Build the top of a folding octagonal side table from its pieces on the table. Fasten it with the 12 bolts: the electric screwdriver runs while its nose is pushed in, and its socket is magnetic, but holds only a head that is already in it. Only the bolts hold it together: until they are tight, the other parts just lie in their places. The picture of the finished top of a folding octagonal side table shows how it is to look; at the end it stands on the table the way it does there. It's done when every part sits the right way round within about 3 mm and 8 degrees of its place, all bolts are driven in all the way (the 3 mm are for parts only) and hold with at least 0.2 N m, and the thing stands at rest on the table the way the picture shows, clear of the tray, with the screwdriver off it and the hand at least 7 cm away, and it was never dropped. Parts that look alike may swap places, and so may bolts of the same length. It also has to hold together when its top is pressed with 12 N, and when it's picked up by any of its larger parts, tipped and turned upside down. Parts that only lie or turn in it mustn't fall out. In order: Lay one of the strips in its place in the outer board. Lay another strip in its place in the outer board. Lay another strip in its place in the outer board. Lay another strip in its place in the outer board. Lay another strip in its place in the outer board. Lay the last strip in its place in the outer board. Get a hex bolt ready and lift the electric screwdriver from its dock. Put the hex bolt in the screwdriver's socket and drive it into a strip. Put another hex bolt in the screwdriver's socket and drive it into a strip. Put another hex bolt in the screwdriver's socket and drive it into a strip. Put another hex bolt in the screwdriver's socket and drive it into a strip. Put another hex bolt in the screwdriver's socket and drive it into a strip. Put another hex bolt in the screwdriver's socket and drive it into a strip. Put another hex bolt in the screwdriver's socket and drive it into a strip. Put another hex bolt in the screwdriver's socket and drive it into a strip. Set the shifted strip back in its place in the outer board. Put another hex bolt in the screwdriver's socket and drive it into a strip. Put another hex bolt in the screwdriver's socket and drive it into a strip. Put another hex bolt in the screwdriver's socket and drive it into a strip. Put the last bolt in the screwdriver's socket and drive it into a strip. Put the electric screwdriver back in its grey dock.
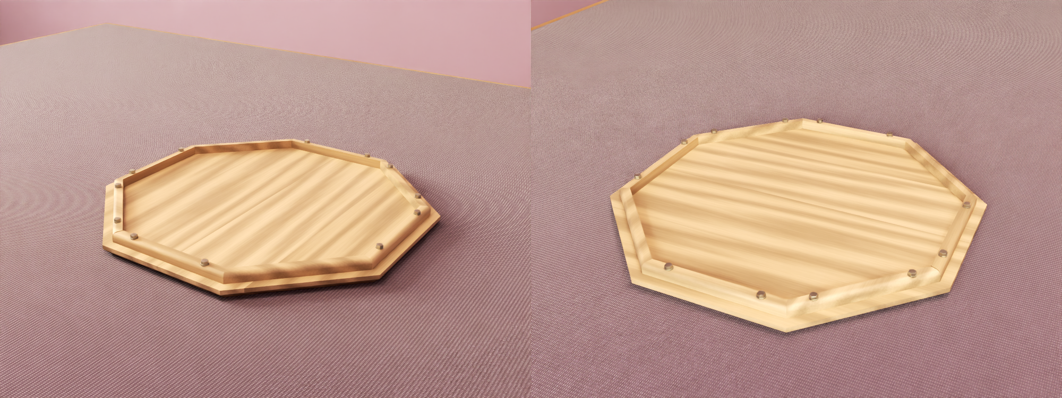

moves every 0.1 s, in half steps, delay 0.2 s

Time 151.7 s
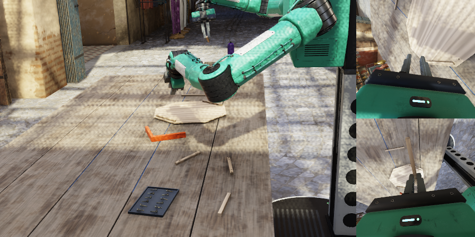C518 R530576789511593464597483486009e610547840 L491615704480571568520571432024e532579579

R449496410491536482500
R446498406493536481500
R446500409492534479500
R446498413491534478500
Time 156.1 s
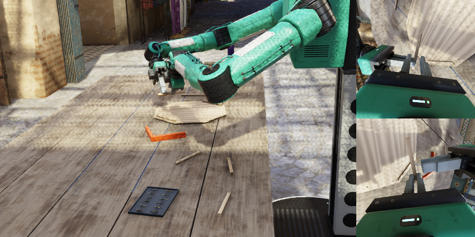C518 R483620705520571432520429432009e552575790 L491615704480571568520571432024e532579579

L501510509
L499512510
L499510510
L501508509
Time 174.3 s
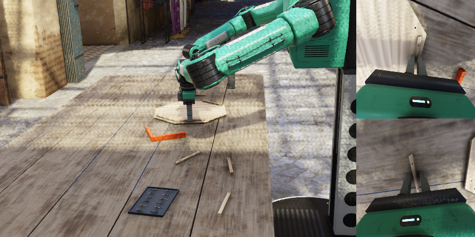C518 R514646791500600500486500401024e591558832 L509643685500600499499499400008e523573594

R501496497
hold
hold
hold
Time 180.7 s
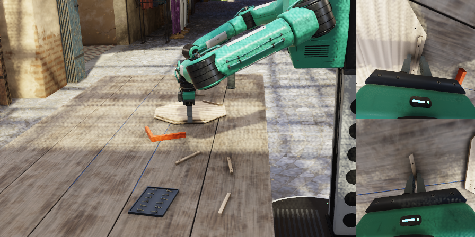C518 R514645791500600500486500401008e591558832 L509644685501600499499499400024e523573594

R485454472500516500500 L512456467500486500500
R472456447502528499500e454492479 L519460439500474500500e512478440
R456466426502540499500 L523470413500464500500
R449476414502548499500 L528482400500460500500
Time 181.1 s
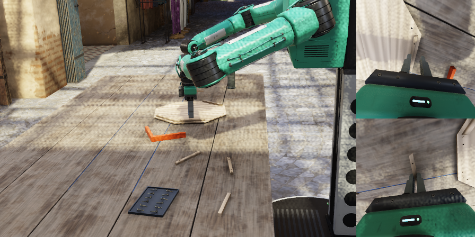C518 R511638787500600500477500403008e590556832 L510637680500600499506499400024e523571590

R448484412500550500500 L531490403500458500500
R447488415501550502500 L532494404500456500500
R448492417501550502500 L531494406500456500500e552486413
R448494417499550503500 L529498402500456500500
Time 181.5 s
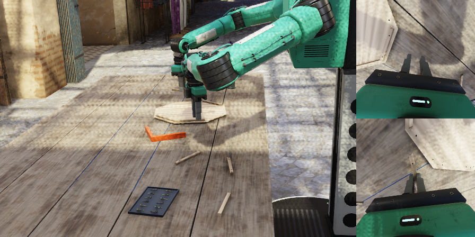C518 R498634767501600500441501419008e572558820 L517633657500600500540500408024e534568566

R448498417498550501500 L527502399500456500500
R449500418500550500500e437510429 L527502399499458498500
R448500420501550502500 L529498402499458498500
R446500421501550502500 L529498402500456500500
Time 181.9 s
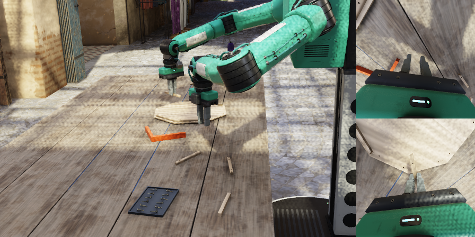C518 R487634749501600500415501447008e558561806 L523633635500600500567500426024e549563547

R446502421500550500500 L530500401500456500500
R450506423500546500500 L530500401500458500500
R456512429499542503500 L529500402500458500500
R464516442499534503500 L529504402500456500500
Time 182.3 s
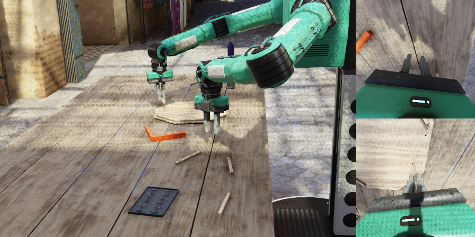C518 R475634731501600500402501481008e547564788 L529633614500600500588500452024e568556532

R475518459499524503500 L528508405500456500500
R486516478501514502500 L528510412500460500500
R495514492500506500500 L527510422498466501500
L524512436498472501500
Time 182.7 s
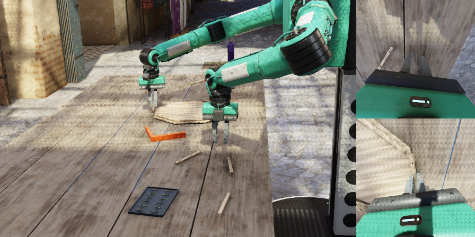C518 R469638721500600500400500501008e542566777 L535635593500600500598500482024e586546523

R503502501 L518516453499478498500
L512518474499488498500
L504518491500494500500
L501510497
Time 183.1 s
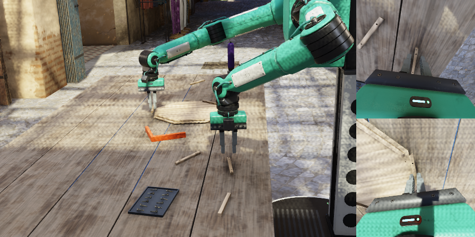C518 R469640721500600500400500502008e542567776 L539639582500600500600500499024e594541521

hold
hold
hold
hold
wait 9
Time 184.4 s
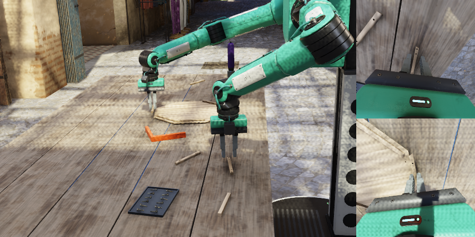C518 R469640721500600500400500502008e542567776 L539641582500600500600500500024e594541521

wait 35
R508500502 L502502503
R517504501 L502508503
R521508499 L502512503
R519508500 L503514501
R514506500 L502514499
R510504501 L503512498
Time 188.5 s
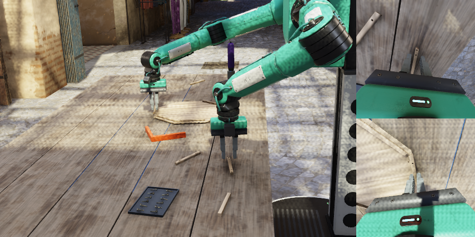C518 R472641721500600500400500501008e543568778 L539643582500600500600500500024e592542521

R507502500 L504508500
R506502501 L503504501
R504504502
R504504502 L503500501
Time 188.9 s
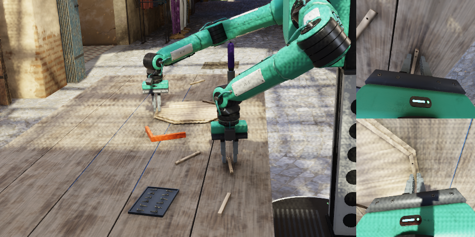C518 R473642721500600500400500502008e544569779 L539645582500600500600500500024e592543521

R503504501
R503504501501500502500
hold
hold
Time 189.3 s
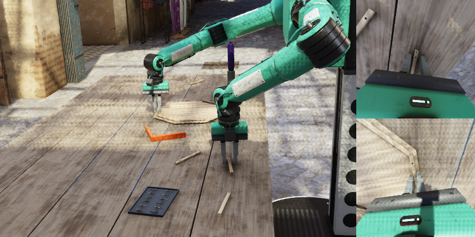C518 R474643721500600500400500502008e544569779 L539646582500600500600500500024e592543522

R501502502 L501498502500500500476
hold
hold
hold
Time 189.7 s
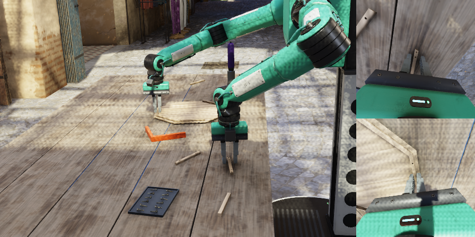C518 R474644721500600500400500501008e544569779 L539646582500600500600500500014e592543522

hold
hold
hold
hold
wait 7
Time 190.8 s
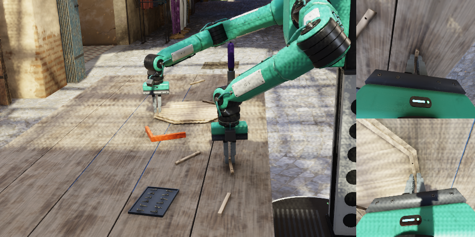C518 R474644721500600500400500501008e544569779 L539646582500600500600500500008e592543522

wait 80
R501502502500500500514
R501502502500500500510
hold
hold
R504496502498500501506 L500492500
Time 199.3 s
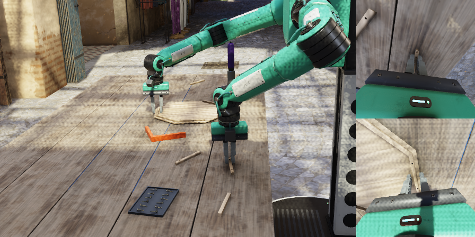C518 R473644721500600500400500501018e544570779 L539646582500600500600500500008e592543522

R504486502 L502484499
R502468499498498501500 L500468507503504501500
R499448494494494501500 L494452520507510500500
R491438489483484503500 L480444540518520498500
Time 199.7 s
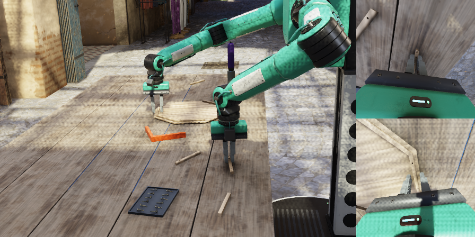C518 R474642721500600500400500501024e544568780 L539644581500600500600500499008e593542521

R477438486469472507500 L468442567529530498500
R468444482461464513500 L459450586536538501500
R468454482458462516500 L454464592540544503500
R472464482458462519500 L454474592544544506500
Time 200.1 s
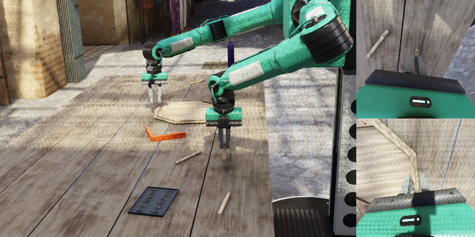C518 R470629718497599483401495486024e545566784 L534632592502599516598501482008e591542522

R478470480459462521500 L456474596546542509500e449526517
R486472481459464525500 L457476597546540514500
R493474478460466530500 L456478596547540518500
R504480476459468533500 L455484594547538523500
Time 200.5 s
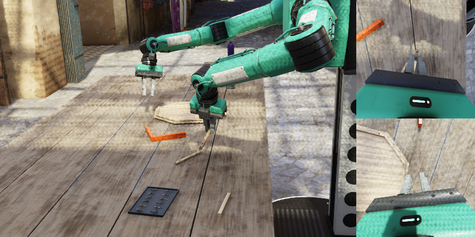C518 R464622713493588452411473463024e549571787 L523626613507589546587517453008e580548525

R511482476460470534500 L454486592548534524500e445544532
R519486477461472536500 L455484591547532527500
R526486474460474539500 L455480594547530530500
R535486473459478540500 L456480596548528531500
